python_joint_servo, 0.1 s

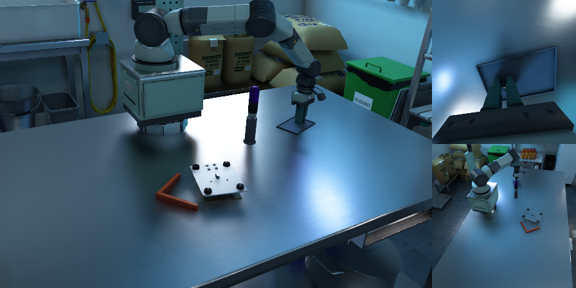R joints -50 76 36 72 -50 48 -99, 210 515 15, 0 0 -100, 29 -96 0, 15. Camera 1450 -645 749, -75 47 -46, 50 86 6
arm.servo_j([-0.864, 1.324, 0.621, 1.262, -0.876, 0.832, -1.720])
arm.gripper.move(0.015)

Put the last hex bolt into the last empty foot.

arm.gripper.move(0.000)
